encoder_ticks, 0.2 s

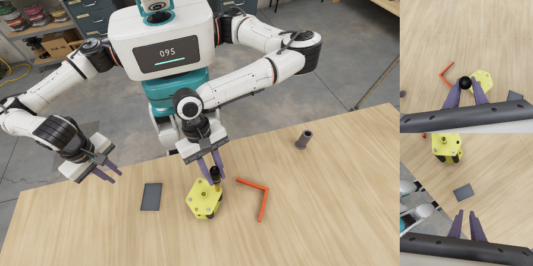R joints 82 56 -69 112 -89 105 11, 420 -260 235, -1 0 -100, 70 -71 -1, 20. L joints 102 18 -96 100 -101 91 -82, 506 61 244, 37 13 -92, 30 -96 -2, 30. Torso joints 372. Base. Camera 712 31 799, -56 2 -83, 19 98 -11
2977,2682,1265,3318,1034,3243,2170,20,3209,2256,961,3185,894,3080,1117,30,372,0,0,2048

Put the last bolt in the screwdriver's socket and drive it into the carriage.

2977,2683,1265,3319,1034,3243,2171,20,3206,2267,962,3196,891,3073,1121,19,372,0,0,2048
